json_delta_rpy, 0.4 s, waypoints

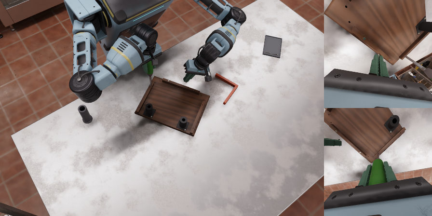R 334 -112 945, 3 2 -100, -1 -100 -2, 33. L 429 40 840, -22 -36 -91, -40 -82 42, 2. Base. Camera 986 -524 1961, -39 29 -88, 59 81 1

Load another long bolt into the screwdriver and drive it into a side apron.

{"right": {"position": {"x": -1.2, "y": -1.5, "z": -3.0}, "rotation": {"roll": -1.4, "pitch": 1.4, "yaw": 0.0}, "grip": 0.00}, "left": {"position": {"x": -7.7, "y": -75.2, "z": -8.0}, "rotation": {"roll": -3.4, "pitch": -0.4, "yaw": -7.2}, "grip": 0.00}, "base": {"forward": 0.1, "left": -0.2, "turn_left": 0.0}}
